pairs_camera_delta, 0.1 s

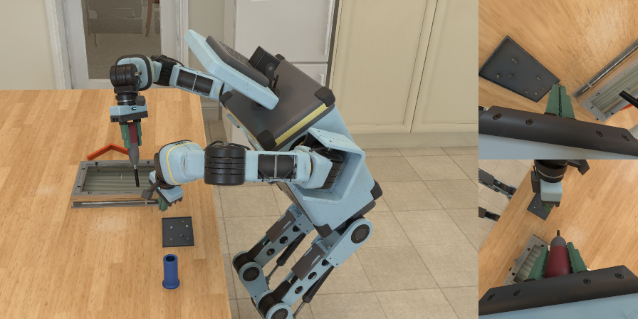R -330 -51 1725, 9 98 18, -62 20 -76, 35. L -237 145 1729, -18 66 73, -62 -65 43, 2. Base. Camera 1043, 4 -88 -48

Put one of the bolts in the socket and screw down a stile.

R: position x=+0 y=-1 z=+0 rotation rx=-0.4 ry=+0.1 rz=-0.3 grip=-10 | L: position x=-15 y=-8 z=+2 rotation rx=+2.1 ry=+12.2 rz=+18.5 grip=+1 | base forward=+0 left=+0 turn_left=+0.0
